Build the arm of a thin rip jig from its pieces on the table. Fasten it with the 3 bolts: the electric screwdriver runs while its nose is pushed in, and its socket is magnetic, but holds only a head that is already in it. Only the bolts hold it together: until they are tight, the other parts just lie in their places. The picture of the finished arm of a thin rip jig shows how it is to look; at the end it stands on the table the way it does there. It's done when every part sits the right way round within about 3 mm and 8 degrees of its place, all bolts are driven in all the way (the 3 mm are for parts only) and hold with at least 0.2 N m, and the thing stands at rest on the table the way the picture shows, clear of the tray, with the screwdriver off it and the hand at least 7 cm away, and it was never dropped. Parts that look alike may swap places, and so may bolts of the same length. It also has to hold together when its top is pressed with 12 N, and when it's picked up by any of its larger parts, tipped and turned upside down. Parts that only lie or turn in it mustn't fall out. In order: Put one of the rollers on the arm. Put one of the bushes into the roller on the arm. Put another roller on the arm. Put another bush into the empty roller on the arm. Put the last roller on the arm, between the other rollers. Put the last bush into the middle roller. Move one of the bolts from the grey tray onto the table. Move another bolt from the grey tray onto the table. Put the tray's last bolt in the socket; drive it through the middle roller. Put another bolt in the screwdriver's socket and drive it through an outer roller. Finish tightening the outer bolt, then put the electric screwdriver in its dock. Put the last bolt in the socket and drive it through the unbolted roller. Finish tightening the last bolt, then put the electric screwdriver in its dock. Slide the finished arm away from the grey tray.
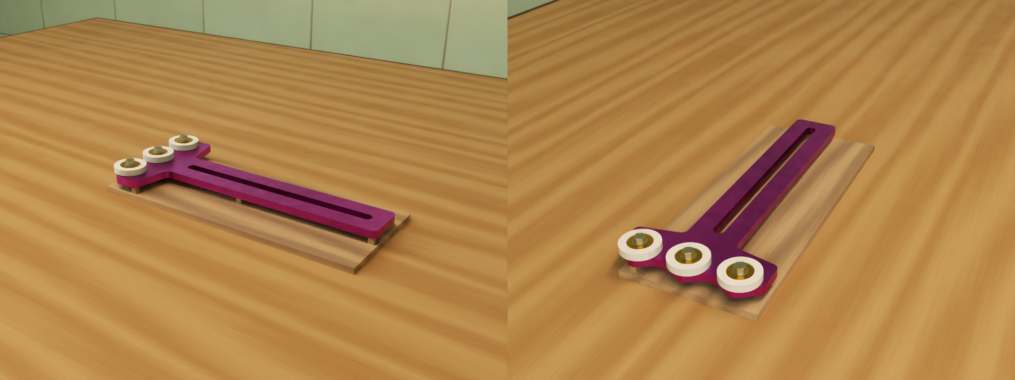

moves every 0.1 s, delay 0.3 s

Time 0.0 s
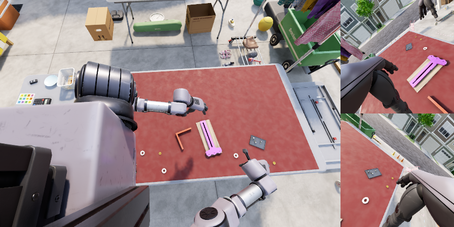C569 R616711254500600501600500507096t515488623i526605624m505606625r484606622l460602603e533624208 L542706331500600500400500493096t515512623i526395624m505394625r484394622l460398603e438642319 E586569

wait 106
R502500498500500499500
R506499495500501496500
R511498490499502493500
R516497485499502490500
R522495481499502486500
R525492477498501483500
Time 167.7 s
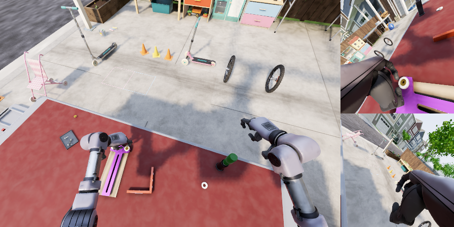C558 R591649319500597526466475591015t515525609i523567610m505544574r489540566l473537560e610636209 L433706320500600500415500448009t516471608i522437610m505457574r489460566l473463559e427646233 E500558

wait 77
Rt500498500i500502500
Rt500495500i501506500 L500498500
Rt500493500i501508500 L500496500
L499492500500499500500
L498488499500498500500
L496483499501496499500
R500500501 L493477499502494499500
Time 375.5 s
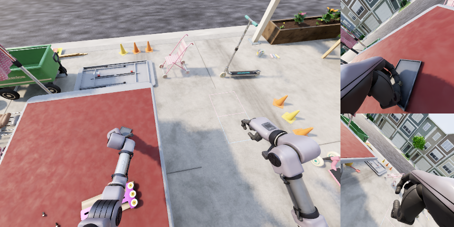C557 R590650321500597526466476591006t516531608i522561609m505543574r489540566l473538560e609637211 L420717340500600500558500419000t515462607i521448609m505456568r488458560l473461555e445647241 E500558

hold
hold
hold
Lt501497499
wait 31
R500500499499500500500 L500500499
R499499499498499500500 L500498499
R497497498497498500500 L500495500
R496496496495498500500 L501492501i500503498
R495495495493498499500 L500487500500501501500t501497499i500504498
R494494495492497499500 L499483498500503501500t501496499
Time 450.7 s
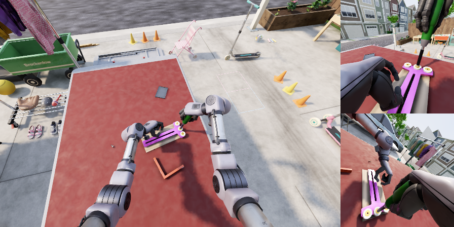C558 R521673349481598506406480529023t515526624i522564625m505564625r488543556l472540551e547631263 L483706345554584492466513407005t515468609i522440609m505457574r489460566l473462560e450640252 E500558

R496499502499500497500
R496499502499500497500
R495499502499500497500
R495499502498500497500
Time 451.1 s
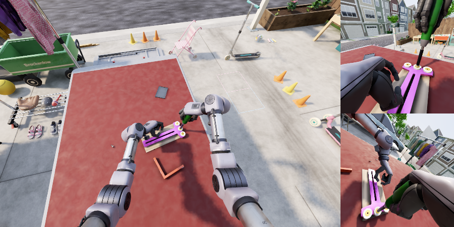C558 R521673350482598506406481529023t515526624i522564625m505564625r488543556l472540551e546630264 L483706345554584492466513407005t515468609i522440609m505457574r489460566l473462560e450640252 E500558

R495499501498500497500
R496499502499500497500
R496500502499500497500
R496500502499500497500
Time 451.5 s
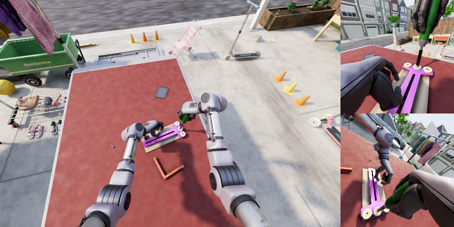C558 R519673351487599503405486529023t515526624i522564625m505564625r488543556l472540551e544628265 L483706345554584492466513407005t515468609i522440609m505457574r489460566l473462560e450640252 E500558

R495500502499500497500i499484495
R495500502499500497500i499484495
R495500502499500497500
R495500502499500497500t503530489i499484494
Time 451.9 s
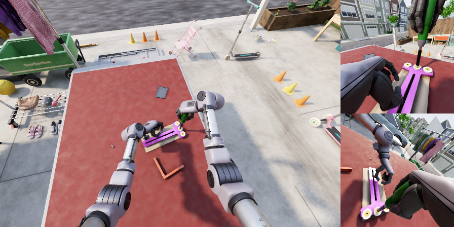C558 R517673351491600502405491530023t516526624i522564625m505564625r488543556l472540551e541626267 L483706345554584492466513407005t515468609i522440609m505457574r489460566l473462560e450640252 E500558

R496500501499500497500
R497500501499500498500
R498500501499500499500
hold
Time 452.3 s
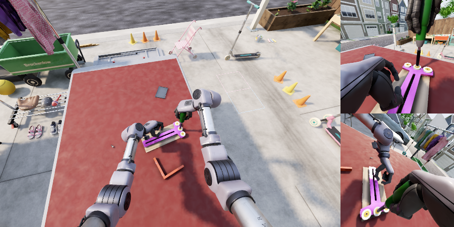C558 R515673352495600500405496530023t516526624i522565625m505564625r488543556l472540551e539623268 L483706345554584492466513407005t515468609i522440609m505457574r489460566l473462560e450640252 E500558

hold
hold
hold
hold
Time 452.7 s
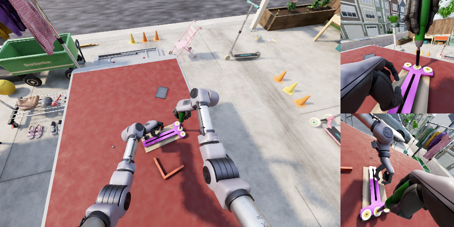C558 R514673352498600499404498530023t516526624i522565625m505564625r488543556l472540551e538622269 L483706345554584492466513407005t515468609i522440609m505457574r489460566l473462560e450640252 E500558

hold
Ri499484495
Ri499484495
Ri499484495
Rt502530489i499484494
Ri499484494
Ri499484494
Rt503530489i499484495
Ri499484495m500486494
Ri499484495
hold
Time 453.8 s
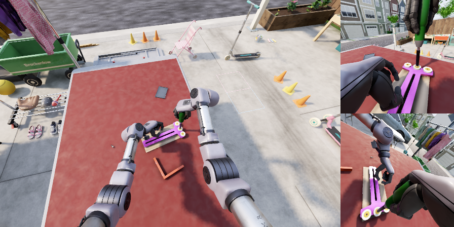C558 R514673353497600499404498530023t515526624i522565625m505564625r488543556l472540551e538622269 L483706345554584492466513407005t515468609i522440609m505457574r489460566l473462560e450640252 E500558

hold
Ri499484494
Ri499484494
hold
Rt504530489
Ri499484495
Ri499484495
Ri499484495
Ri499484494
Ri499484494
Ri499484494
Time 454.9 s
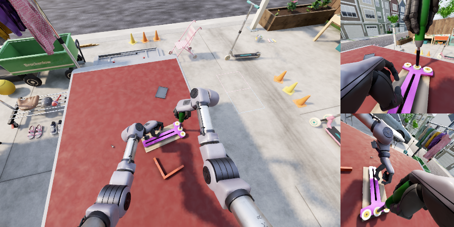C558 R514673353497600499405498530023t515526624i522565625m505564625r488543556l472540551e538622269 L483706345554584492466513407005t515468609i522440609m505457574r489460566l473462560e450640252 E500558

hold
hold
Ri499484495
Ri499484495
Ri499484495
hold
Rt503530489i499484494
Ri499484494
Ri499484494
hold
Ri499484495
Ri499484495
Ri499484495
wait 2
Ri499484494
Ri499484494
hold
Ri499484495
Ri499484495
Ri499484495
hold
Ri499484494
Ri499484494
hold
R500502500i499484495
R500504500i499484495
R500504499i499484495
R501504499
R501505499
hold
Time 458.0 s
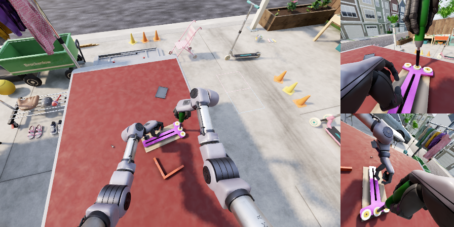C558 R514673353497600499405498530023t515527624i522565625m505564625r488543556l472540551e538621269 L483706345554584492466513407005t515468609i522440609m505457574r489460566l473462560e450640252 E500558

R500505498
R500505498
R500505498
hold
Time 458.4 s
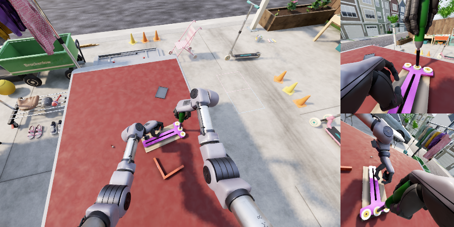C558 R514674353497600499405498530023t515527624i522565625m505564625r488543556l472540551e538621270 L483706345554584492466513407005t515468609i522440609m505457574r489460566l473462560e450640252 E500558

R500505498
R500506498
hold
hold
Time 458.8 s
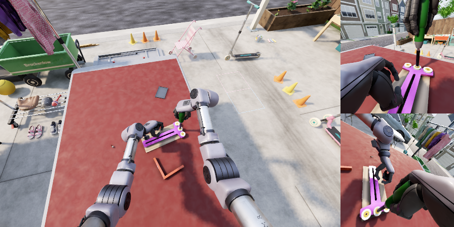C558 R514674353497600499405498530023t515527624i522565625m505564625r488543556l472540551e538621269 L483706345554584492466513407005t515468609i522440609m505457574r489460566l473462560e450640252 E500558

hold
R501506498
Ri499484494
Ri499484494
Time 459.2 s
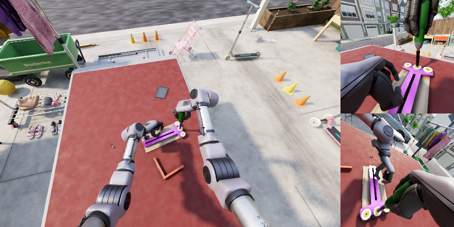C558 R514674353497600499405498530023t515527624i522565625m505564625r488543556l472540551e538621269 L483706345554584492466513407005t515468609i522440609m505457574r489460566l473462560e450640252 E500558

R500505498
R500505498i499484495
R500506498i499484495
Ri499484495
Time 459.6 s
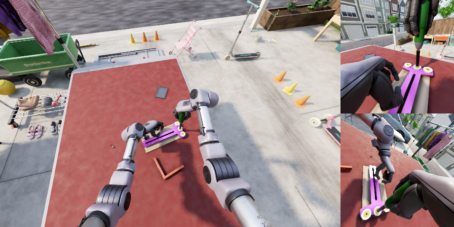C558 R514675353497600499405498530023t515527624i522565625m505564625r488543556l472540551e538621269 L483706345554584492466513407005t515468609i522440609m505457574r489460566l473462560e450640252 E500558

Ri499484495
Ri499484495
Ri499484495
hold
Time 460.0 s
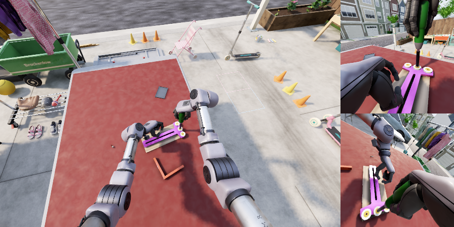C558 R514675353497600499405498530023t515527624i522565625m505564625r488543556l472540551e538621270 L483706345554584492466513407005t515468609i522440609m505457574r489460566l473462560e450640252 E500558

R500506498
hold
hold
hold
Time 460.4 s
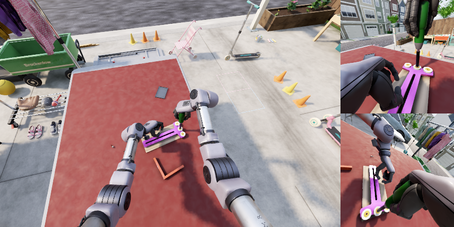C558 R514675353497600499405498530023t515527624i522565625m505564625r488543556l472540551e538621269 L483706345554584492466513407005t515468609i522440609m505457574r489460566l473462560e450640252 E500558

hold
R501506498
hold
hold
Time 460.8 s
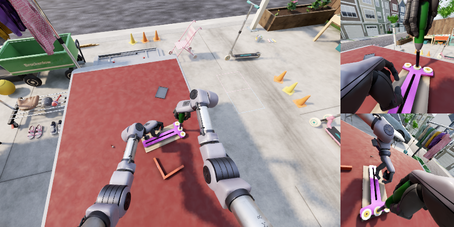C558 R514675353497600499405498530023t515527624i522565625m505564625r488543556l472540551e538621270 L483706345554584492466513407005t515468609i522440609m505457574r489460566l473462560e450640252 E500558

hold
hold
R500506498
Ri499484495
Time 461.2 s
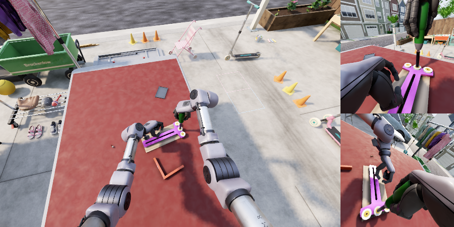C558 R514676353497600499405498530023t515527624i522565625m505564625r488543556l472540551e538621269 L483706345554584492466513407005t515468609i522440609m505457574r489460566l473462560e450640252 E500558

Rt510531489i500486495m500485494
hold
Ri499485495
Rt504531489i499484495
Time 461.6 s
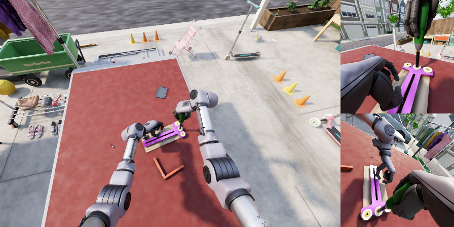C558 R514676352497600498404498529023t511526624i522564625m505565625r488543556l472540551e538621270 L483706345554584492466513407005t515468609i522440609m505457574r489460566l473462560e450640252 E500558

Ri499484495
Ri499484495
hold
Ri499484494
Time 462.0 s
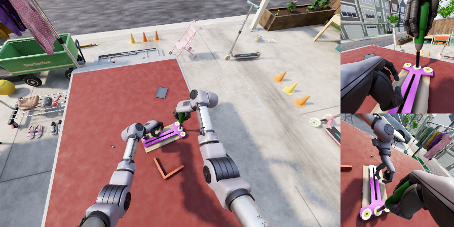C558 R514676353497600499404498530023t516526624i522565625m505564625r488543555l472540551e538621270 L483706345554584492466513407005t515468609i522440609m505457574r489460566l473462560e450640252 E500558

Ri499484494
hold
Ri499484495
Ri499484495
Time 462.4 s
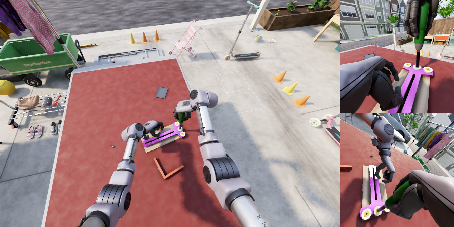C558 R514676353497600499405498530023t516526624i522565625m505564625r488543555l472540551e538621270 L483706345554584492466513407005t515468609i522440609m505457574r489460566l473462560e450640252 E500558

Ri499484495
Ri499484495
Ri499484495
Ri499484495
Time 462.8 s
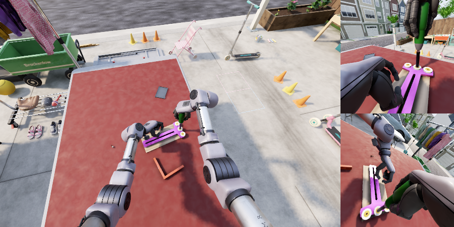C558 R514676353497600499405498530023t516526624i522565625m505564625r488543555l472540551e538621270 L483706345554584492466513407005t515468609i522440609m505457574r489460566l473462560e450640252 E500558

Ri499484495
Ri499484495
Ri499484495
hold
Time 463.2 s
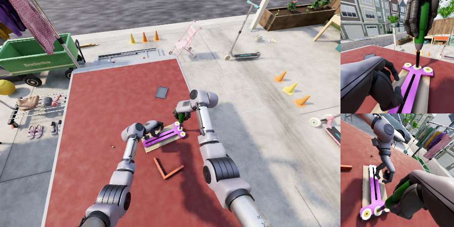C558 R514676353497600499405498530023t516526624i522565625m505564625r488543555l472540551e538621270 L483706345554584492466513407005t515468609i522440609m505457574r489460566l473462560e450640252 E500558

Ri499484494
Ri499484494
Ri499484495
Ri499484495
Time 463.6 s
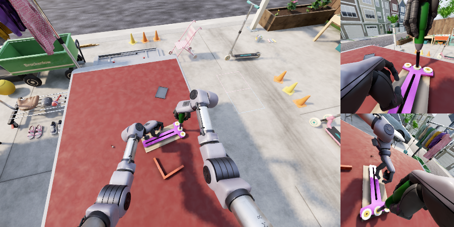C558 R514676353497600499405498530023t516526624i522565625m505564625r488543555l472540551e538621270 L483706345554584492466513407005t515468609i522440609m505457574r489460566l473462560e450640252 E500558

Ri499484495
Ri499484495
Ri499484495
Ri499484495
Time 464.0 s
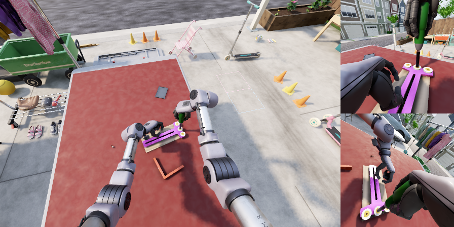C558 R514676353497600499405498530023t516526624i522565625m505564625r488543555l472540551e538621270 L483706345554584492466513407005t515468609i522440609m505457574r489460566l473462560e450640252 E500558

Ri499484495
Ri499484495
Rt503531489i499484494
Ri499484494
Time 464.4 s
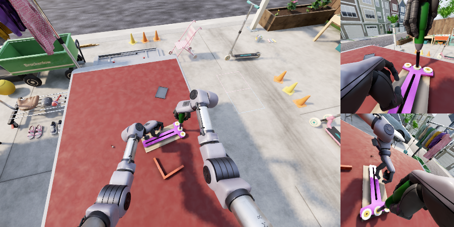C558 R514676353497600499405498530023t516526624i522565625m505564625r488543555l472540551e538621270 L483706345554584492466513407005t515468609i522440609m505457574r489460566l473462560e450640252 E500558

Ri499484495
Ri499484495
Ri499484495
Ri499484495
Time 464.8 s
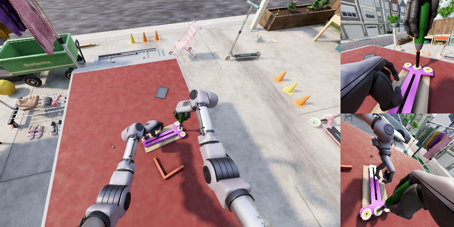C558 R514676353497600499405498530023t515526624i522565625m505564625r488543555l472540551e538621270 L483706345554584492466513407005t515468609i522440609m505457574r489460566l473462560e450640252 E500558

Ri499484495
Ri499484495
Ri499484495
Ri499484494
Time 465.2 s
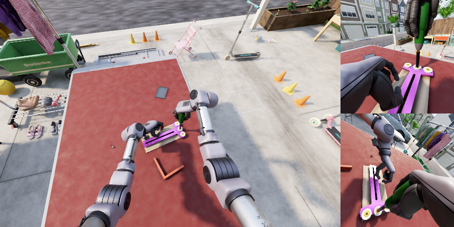C558 R514676353497600499405498530023t515526624i522565625m505564625r488543555l472540551e538621270 L483706345554584492466513407005t515468609i522440609m505457574r489460566l473462560e450640252 E500558

Ri499484494
Ri499484495
Ri499484495
Ri499484495
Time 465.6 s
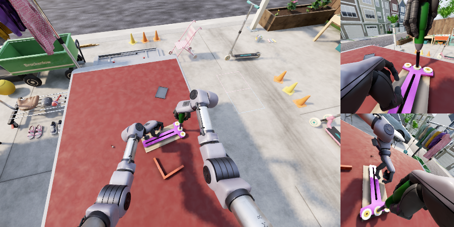C558 R514676353497600499405498530023t515526624i522565625m505564625r488543555l472540551e538621270 L483706345554584492466513407005t515468609i522440609m505457574r489460566l473462560e450640252 E500558

Ri499484495
Ri499484495
Ri499484495
Ri499484494
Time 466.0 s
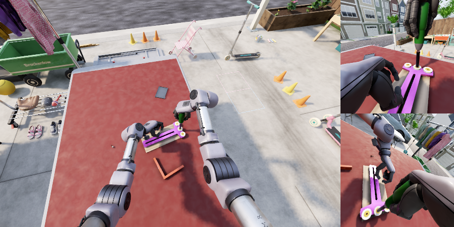C558 R514676353497600499405498530023t515526624i522565625m505564625r488543555l472540551e538621270 L483706345554584492466513407005t515468609i522440609m505457574r489460566l473462560e450640252 E500558

Ri499484494
Ri499484495
Ri499484495
Ri499484495
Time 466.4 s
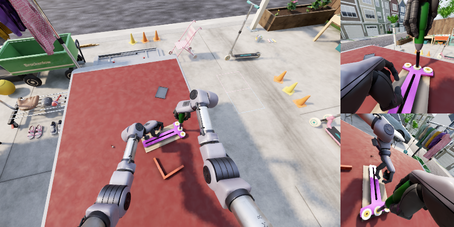C558 R514676353497600499405498530023t515526624i522565625m505564625r488543555l472540551e538621270 L483706345554584492466513407005t515468609i522440609m505457574r489460566l473462560e450640252 E500558

R500504498i499484495
R500502498i499484495
R500500498i499484495 L500501499
R500500498i499484494 L499503499
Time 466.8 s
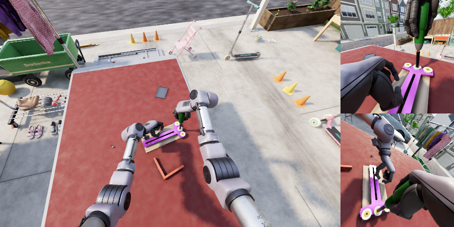C558 R514676353497600499405498530023t515526624i522565625m505564625r488543555l472540551e538621270 L483706345554584492466513407005t515468609i522440609m505457574r489460566l473462560e450640252 E500558

R500500499t502525492i500487496m499489496 L498506498
Rt501519495i500490497m499491497 L497508498
R500501499t501515497i500492498m499493498 L498509498
Rt501513497i500493498m499494498 L499508499
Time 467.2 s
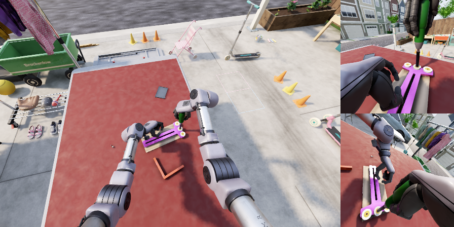C558 R514675353497600499405498530023t515526624i522565625m505564625r488543555l472540551e538622269 L483706345554584492466513407005t515468609i522440609m505457574r489460566l473462560e450640252 E500558

Rt501511497i500494498m499495498 L499507499
L499506500
Rt501513497i500493498 L500505500
Rt502519495i500490498m500492497 L500505499
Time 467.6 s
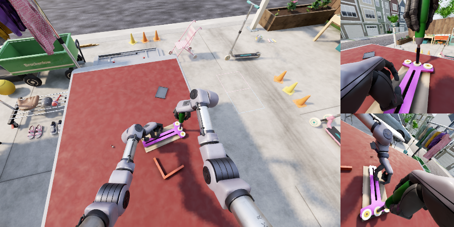C558 R514675353497600499405498530024t515525624i522565625m505564625r488543555l472540551e538622269 L483710344554584492466513407005t515468609i522440609m505457574r489460566l473462560e449639253 E500558

R501501499t502525493i499488497m500489496 L500505499t499500500
R501499499m500489495
R501496500t502523493m500490496 L501504498t497500501
R500493500t502520494i500489496m500491496
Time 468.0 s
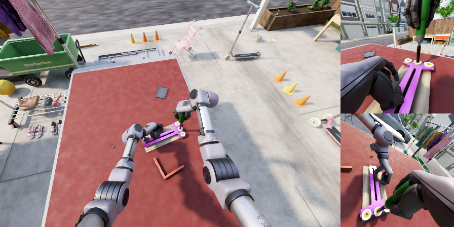C558 R514675353497600499405498530025t515525624i522565625m505564625r488543555l472540551e538622269 L482711344554584492466513407004t517468608i522440609m505457574r489460566l473462560e448638254 E500558

R500490501t502517495i500491497m500492497 Lt496501502
R500487502t502515496m500493497 L501502499t496501503
R500488501i500492498 L501499499t495502503
R500488500 L501495499
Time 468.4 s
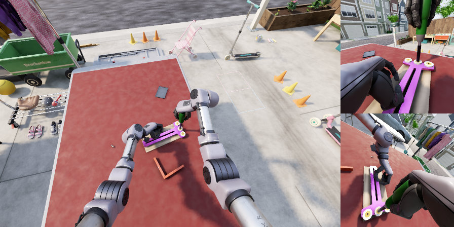C558 R514674352497600498404498530024t515526624i522565625m505565625r488543555l472540551e538622269 L482711344554584492466513407003t518467607i522440609m505457574r489460566l473462560e448638255 E500558

R500490500t502522494i500488497m500490496r500500501 L500490499
R500491500t503530489i499484495m500486494 L500486499t501500500
R500493500t503531488 L500487500t502499499
R500496501t503532488i499482494m500484493 Lt502499499
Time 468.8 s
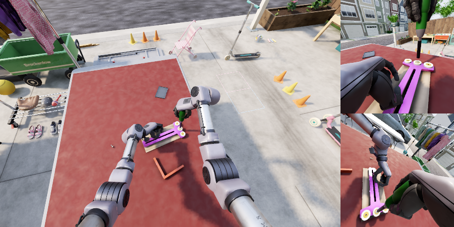C558 R514669352498600499405498530025t515525624i522565625m505565625r488543555l472540551e537622269 L482710344554584492466513407004t513468609i522440609m505457574r489460566l473462560e449639253 E500558

Rr500500499
hold
R500499500 Lt501500500
Rt503530489i499483494 L500499500
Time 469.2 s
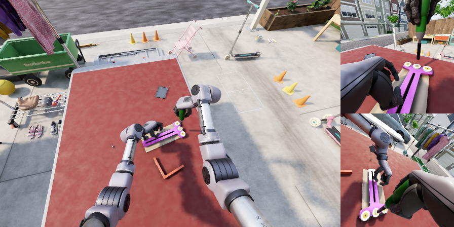C558 R514666352498600499405498530023t515527624i522565626m505564625r488543556l472540551e537622269 L482705344554584492466513407004t514468609i522440609m505457574r489460566l473462560e449641250 E500558

Rt503529490m500485494
Ri499484495
Rm500486494
Rt503528490
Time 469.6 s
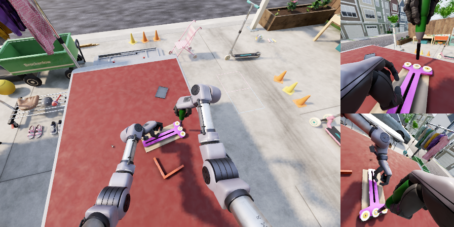C558 R514666352498600499404498530023t515526624i522565625m505564625r488543555l472540551e537622269 L482705344554584492466513407004t515468609i522440609m505457574r489460566l473462560e449641250 E500558

Rt503527491i499485495
Rm500487494
Rt503526491i499485495
hold
